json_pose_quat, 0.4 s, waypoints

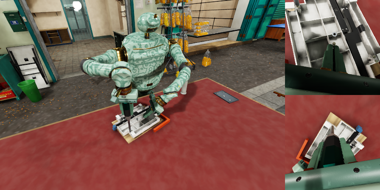R 602 -342 182, 0 0 -100, -50 -87 0, 33. L 528 -216 45, -18 -70 -69, -97 25 0, 2. Base. Camera 1079 -452 598, -77 32 -55, 41 91 -5
{"right": {"position": [0.602, -0.342, 0.182], "rotation": [0.000, -0.967, 0.257, 0.001], "gripper": 0.033}, "left": {"position": [0.528, -0.216, 0.045], "rotation": [0.313, 0.562, -0.727, 0.242], "gripper": 0.002}, "base": [0.000, 0.000, 0.000]}

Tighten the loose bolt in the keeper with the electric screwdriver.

{"right": {"position": [0.602, -0.342, 0.178], "rotation": [0.004, -0.967, 0.257, 0.002], "gripper": 0.000}, "left": {"position": [0.528, -0.214, 0.038], "rotation": [0.311, 0.559, -0.729, 0.242], "gripper": 0.000}}
